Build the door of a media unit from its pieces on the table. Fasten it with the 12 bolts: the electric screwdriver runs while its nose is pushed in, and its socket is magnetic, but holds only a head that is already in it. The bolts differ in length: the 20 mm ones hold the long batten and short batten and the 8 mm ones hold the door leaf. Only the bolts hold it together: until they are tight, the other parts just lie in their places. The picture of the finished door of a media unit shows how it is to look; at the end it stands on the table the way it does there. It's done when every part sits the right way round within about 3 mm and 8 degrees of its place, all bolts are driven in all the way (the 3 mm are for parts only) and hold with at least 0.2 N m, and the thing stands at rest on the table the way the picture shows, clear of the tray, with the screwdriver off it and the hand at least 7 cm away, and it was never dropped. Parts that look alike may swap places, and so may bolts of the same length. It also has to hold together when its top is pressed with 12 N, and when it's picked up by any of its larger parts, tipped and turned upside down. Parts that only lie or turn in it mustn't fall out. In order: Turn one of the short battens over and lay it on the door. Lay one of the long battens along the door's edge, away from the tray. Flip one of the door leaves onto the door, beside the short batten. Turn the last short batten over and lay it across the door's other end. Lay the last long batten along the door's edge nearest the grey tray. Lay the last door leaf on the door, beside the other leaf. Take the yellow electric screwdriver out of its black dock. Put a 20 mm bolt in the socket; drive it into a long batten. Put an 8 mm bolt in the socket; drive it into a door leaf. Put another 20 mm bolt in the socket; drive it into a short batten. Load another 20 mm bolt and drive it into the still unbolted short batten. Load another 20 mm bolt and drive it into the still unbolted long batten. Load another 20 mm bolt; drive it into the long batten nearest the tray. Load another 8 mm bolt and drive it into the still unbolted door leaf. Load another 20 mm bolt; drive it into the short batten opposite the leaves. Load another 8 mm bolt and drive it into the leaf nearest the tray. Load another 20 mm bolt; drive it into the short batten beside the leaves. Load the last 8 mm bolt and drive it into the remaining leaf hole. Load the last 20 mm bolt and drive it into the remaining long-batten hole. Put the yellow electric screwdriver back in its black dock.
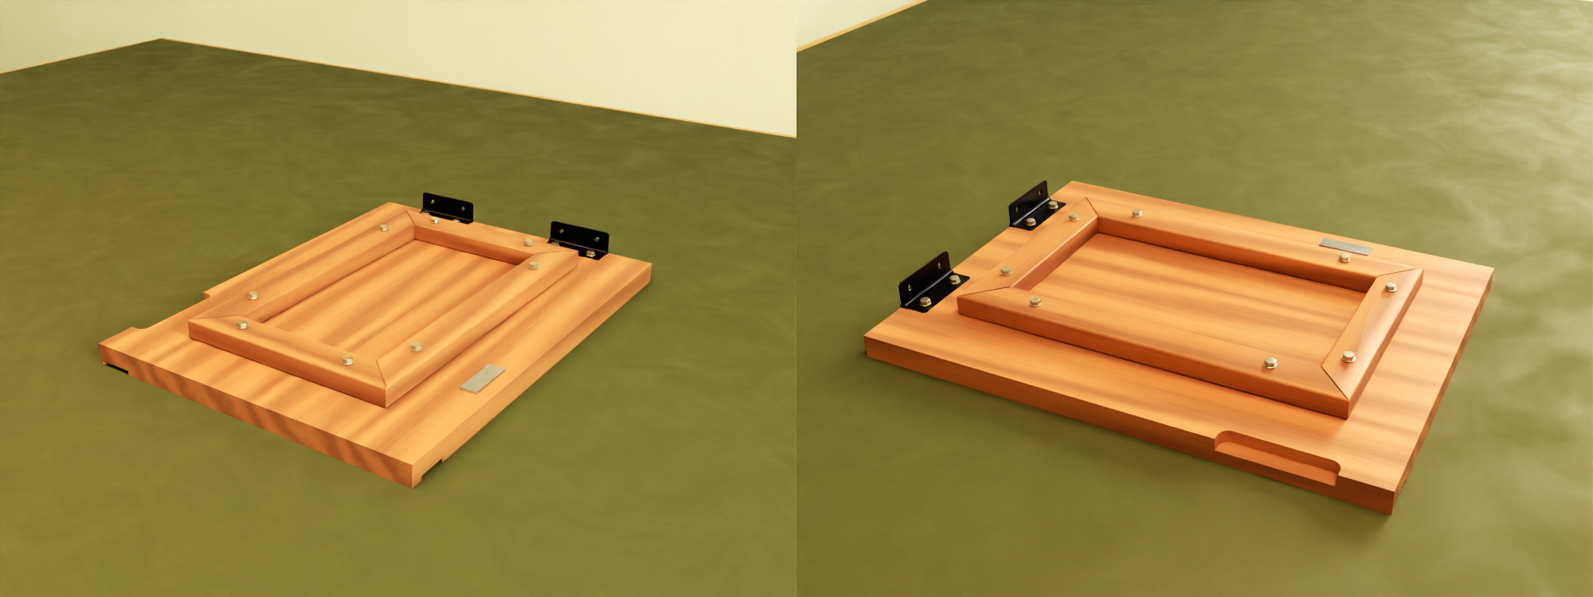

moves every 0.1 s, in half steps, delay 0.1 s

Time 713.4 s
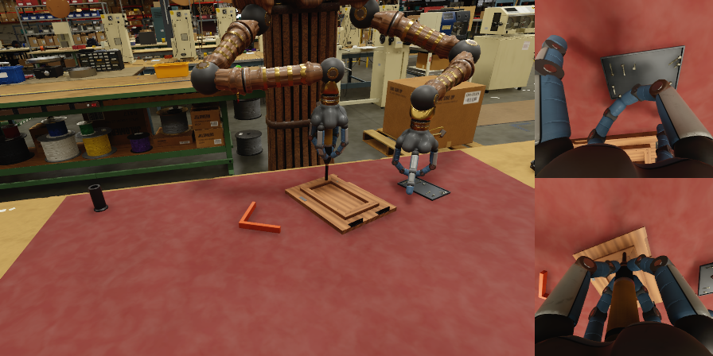C526 R552616523499600503581503442025t500478678i524497678m503521678r480502678e450548538 L627640517500600500591500459000t500507662i623500674m500492662r377500673e695548593

Rt501527483 L498480502
Rt501527483 L496464502502494502500e505482495
Rt501527483 L493450505505488505500
Rt501527483 L487440508507478511500
Rt501527483 L481440510510468517500
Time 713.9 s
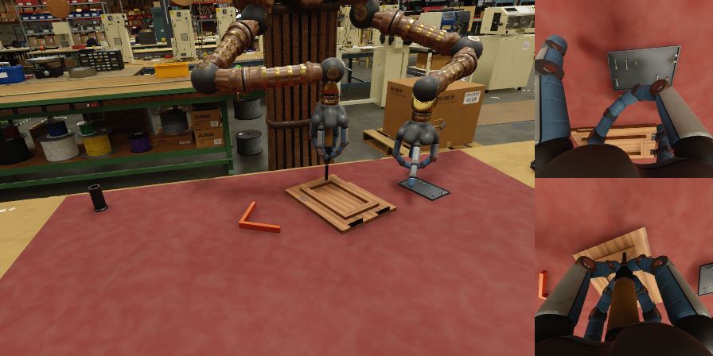C526 R552616523499600503581503442025t500478678i524497678m503521678r480502678e450548537 L626631517497600502594504465000t500507662i623500674m500492662r377500673e697545593

Rt501527483 L476450515517456520500
Rt501527483 L472462519521448524500e500522514
Rt501527483 L468480520525444525500
Rt501527483 L468494520529442525500
Rt501527483 L466500522533442524500
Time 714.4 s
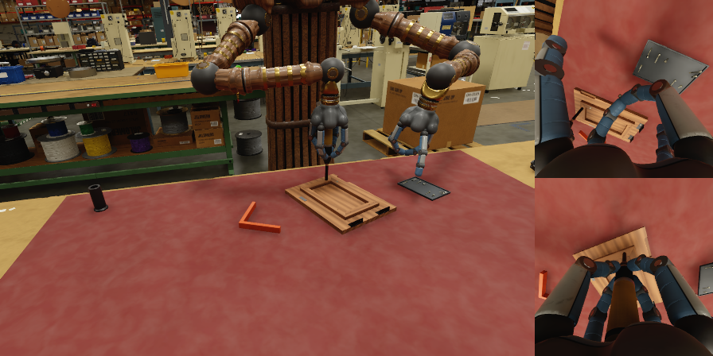C526 R552616523499600503581503442025t500478678i524497678m503522678r480502678e450549537 L619621522473596512596525513000t500507662i623500674m500492662r377500673e698549598

Rt501527483 L466500522537444522500e486542516
Rt501527483 L466500522541448521500
Rt501527483 L466500522543450519500
Rt501527483 L467500524545450519500
Rt501527483 L469498524546452517500e486536516
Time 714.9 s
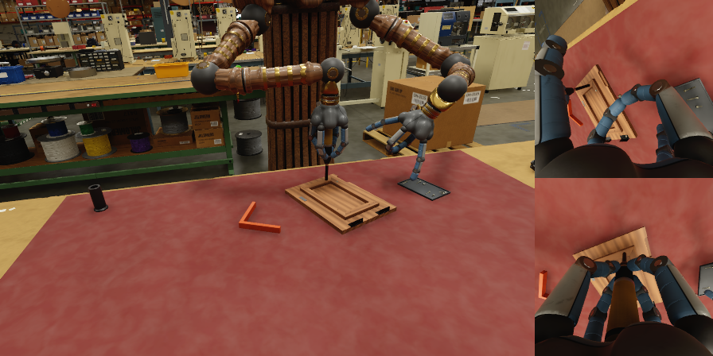C526 R552616523499600503581503442025t500478678i524497678m503521678r480502678e450548538 L608621529443579525565524572000t500507662i623500674m500492662r377500673e694564605

Rt501527483 L468494522550456514500
Rt501527483 L470492520550460514500
Rt501527483 L472492519546466513500e485526510
Rt501527483 L476492517537474510500
Rt501527483 L481494512527482507500
